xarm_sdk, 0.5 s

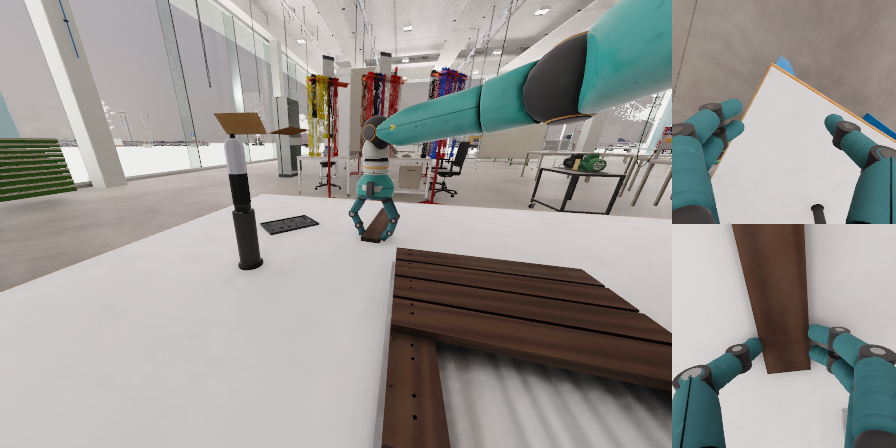R 597 -395 16, -1 0 -100, -83 -56 1, 43, tips 0 -29 144, 12 30 146, -12 32 146. L 600 376 168, 0 0 -100, 96 -29 0, 79, tips 0 49 145, 12 -48 147, -12 -48 146. Base. Head -30 20. Camera 181 -46 230, 81 -47 -34, -50 -87 0
right.set_servo_cartesian([596.5, -395.4, 15.6, 179.5, 0.2, -55.8])
right.set_gripper_position(287)
right.move_thumb(0.0, -29.0, 144.1)
right.move_index(11.5, 29.8, 145.6)
right.move_middle(-11.5, 31.6, 145.7)
left.set_servo_cartesian([600.4, 376.1, 168.4, 180.0, -0.1, 73.4])
left.set_gripper_position(535)
left.move_thumb(0.0, 48.9, 145.2)
left.move_index(11.5, -47.5, 146.6)
left.move_middle(-11.5, -47.6, 146.3)
base.move(0.0, 0.0, 0.0)
head.move(-30.0, 20.0)

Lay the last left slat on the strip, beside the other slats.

right.set_servo_cartesian([594.3, -388.3, 15.8, 179.8, 0.2, -55.8])
right.set_gripper_position(175)
right.move_thumb(0.0, 1.9, 132.5)
right.move_index(11.5, 4.4, 138.9)
right.move_middle(-11.5, 5.0, 138.8)
left.set_servo_cartesian([600.7, 376.1, 168.5, 179.9, -0.1, 73.4])
left.set_gripper_position(540)
left.move_thumb(0.0, 48.6, 145.1)
left.move_index(11.5, -47.9, 146.6)
left.move_middle(-11.5, -47.9, 146.3)
